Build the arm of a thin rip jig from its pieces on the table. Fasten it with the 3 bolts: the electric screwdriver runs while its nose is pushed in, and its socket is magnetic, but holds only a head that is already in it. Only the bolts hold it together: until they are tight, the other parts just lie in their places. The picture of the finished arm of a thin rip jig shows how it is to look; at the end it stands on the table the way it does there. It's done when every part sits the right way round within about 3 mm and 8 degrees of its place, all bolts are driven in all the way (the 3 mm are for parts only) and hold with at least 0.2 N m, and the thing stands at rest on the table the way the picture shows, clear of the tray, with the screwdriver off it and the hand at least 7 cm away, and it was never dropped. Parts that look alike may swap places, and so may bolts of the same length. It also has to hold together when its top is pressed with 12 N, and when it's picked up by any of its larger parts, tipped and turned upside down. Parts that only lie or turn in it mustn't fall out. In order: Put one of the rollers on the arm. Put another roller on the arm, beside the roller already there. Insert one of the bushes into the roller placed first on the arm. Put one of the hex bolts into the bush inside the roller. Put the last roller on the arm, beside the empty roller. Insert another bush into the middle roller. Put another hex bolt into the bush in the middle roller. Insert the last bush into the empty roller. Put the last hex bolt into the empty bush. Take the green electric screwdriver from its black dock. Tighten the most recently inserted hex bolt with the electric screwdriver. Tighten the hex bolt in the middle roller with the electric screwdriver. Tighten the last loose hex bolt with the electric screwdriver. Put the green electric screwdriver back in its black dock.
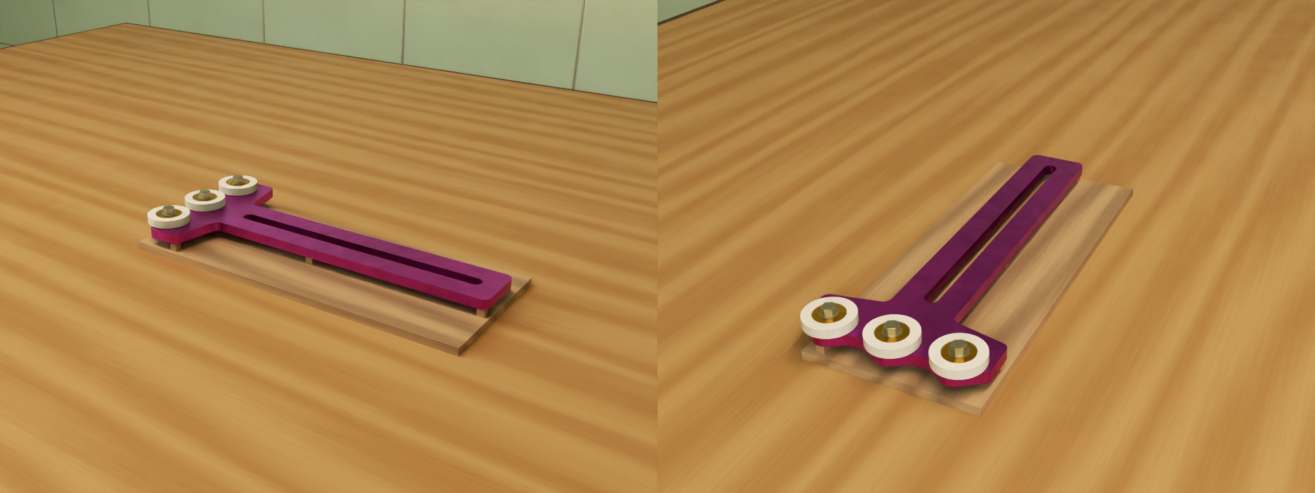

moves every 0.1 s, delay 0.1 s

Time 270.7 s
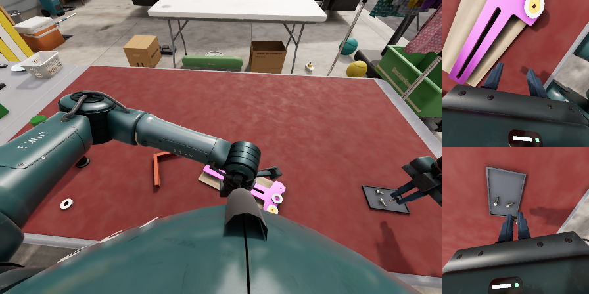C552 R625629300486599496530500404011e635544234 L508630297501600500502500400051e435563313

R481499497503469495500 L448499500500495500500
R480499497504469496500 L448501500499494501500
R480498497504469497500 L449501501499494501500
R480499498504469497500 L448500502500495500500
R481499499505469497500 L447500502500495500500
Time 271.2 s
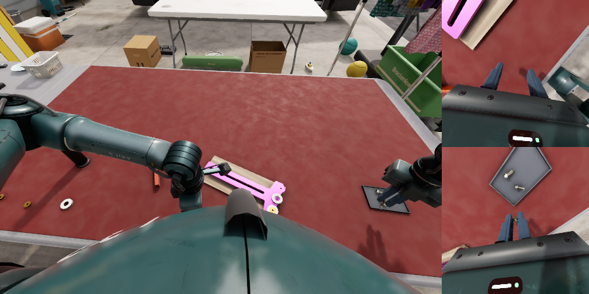C552 R614628298497600497578501437011e635544234 L480630297501600500513500401051e406559304

R481499499505468498500 L448500502500494501500
R480498499505468498500 L449499502500494501500
R479498499506469499500 L449500503500495500500e462483458
R479499498506469500500e500497498 L449500503500495500500
R478500498505469501500 L449500504500494501500
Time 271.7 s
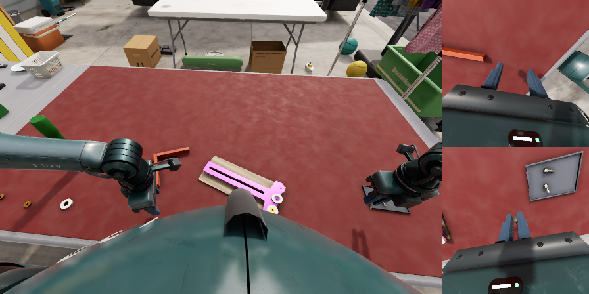C552 R604627298501600507600500493011e635544232 L451629298501600500523500403051e380551283

R477500499505469502500 L447501504500494501500
R478500499505469502500 L449502503499495500500
R478498498505468502500 L449500503500494500500
R477498497505469503500 L449500503500494501500
R476498497505469504500 L449500504500495501500
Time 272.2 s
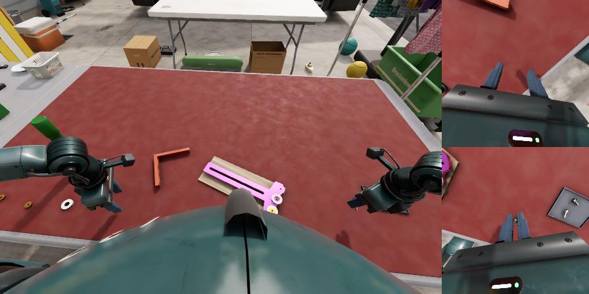C552 R592628297492599514587500550011e635544232 L423631300500600500533500406051e368545258

R476498497506469506500 L449500505500495500500
R472497497508472511500 L449501503500494500500e497497471
R468496497510476517500 L448501502500494500500
R465495497512481522500 L450500502500494500500
R465494497512486525500 L455502501500495501500
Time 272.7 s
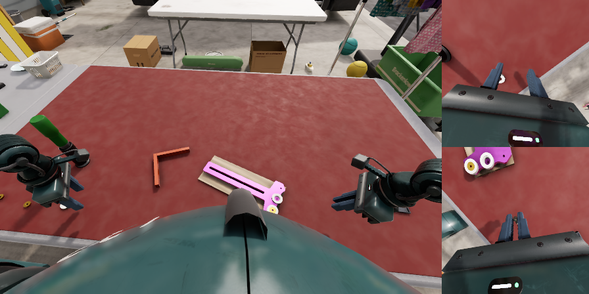C552 R577625295466593517549501587011e635544230 L395630301500600500543500410051e366541241

R469495498510489526500 L468509501500497501500
R472495498509490525500 L480515501500498501500
R473496497508491524500 L490516501
R472496496507491524500 L496514500
R474500498506492521500 L499510500
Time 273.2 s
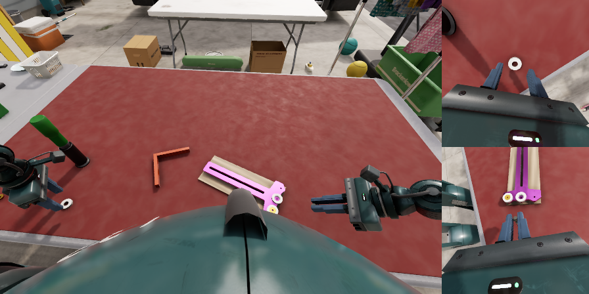C552 R560623294425563520528502596011e635546230 L379635302500600500548500412051e366540240

R478510500504494515500
R483516501502496509500 L501501500
R489516501
R494511501 L500500500
R497506500
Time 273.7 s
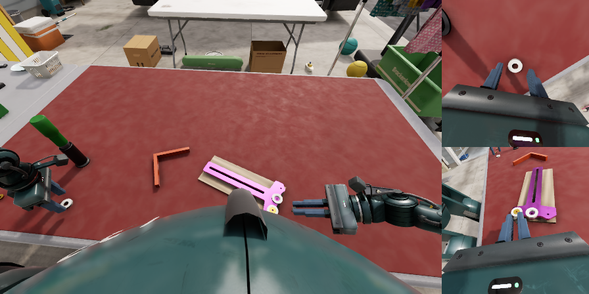C552 R549628293411542515518502598011e633555240 L379638302499600500548500412051e366541241

hold
hold
hold
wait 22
R495500502
R486501504
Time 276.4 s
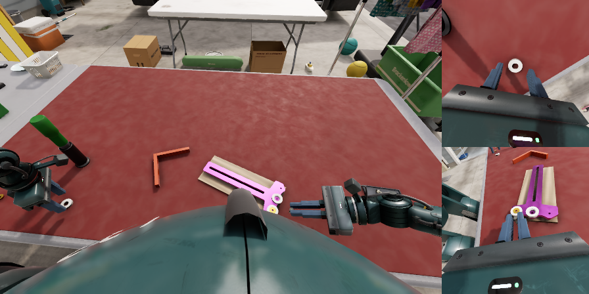C552 R548629293411543516518502598011e632556240 L379638302499600500548500412051e366541242

R479501505
R477501504
R481501503
R487502502
R494502502
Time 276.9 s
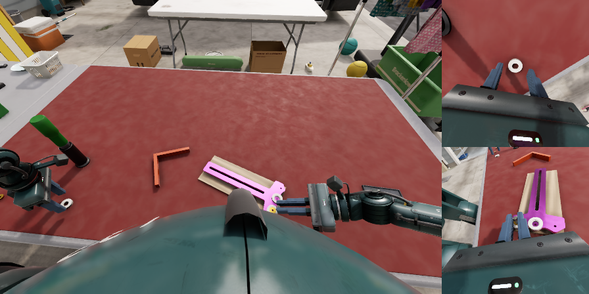C552 R539630295411542516518502598011e630560246 L379638302499600500548500412051e366541242

R498502501
R500503500
R500504499
R500503500
R500502500
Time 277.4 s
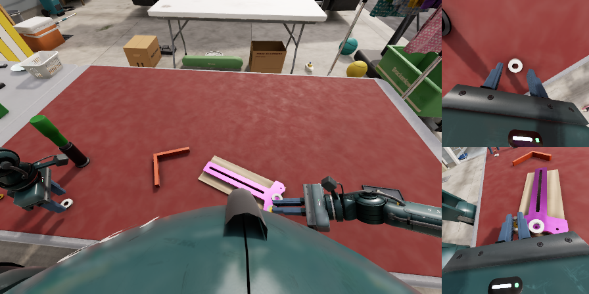C552 R537632296411543516518502598011e630562247 L379638302499600500548500412051e366541242

hold
hold
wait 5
R501501500
R501503500
R501504500
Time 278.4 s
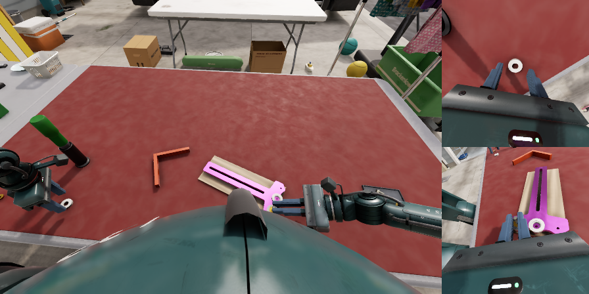C552 R537632296411543516518502598011e630562247 L379638302499600500548500412051e366541242

R500505501
R500505500
R500504500
R500503500e499499503
hold
